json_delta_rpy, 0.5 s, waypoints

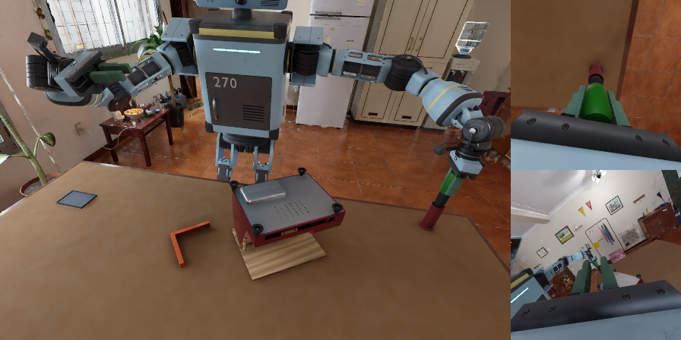R 549 -141 521, 2 99 10, 94 2 -34, 18. L 294 762 176, 1 0 -100, -99 17 -1, 37. Base. Camera 1050 252 649, -82 -15 -55, -20 98 3

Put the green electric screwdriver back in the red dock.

{"right": {"position": {"x": 0.0, "y": -0.2, "z": 0.3}}, "left": {"position": {"x": -0.1, "y": 0.4, "z": -2.8}, "rotation": {"roll": 0.0, "pitch": -0.1, "yaw": 0.0}, "grip": 0.49}}
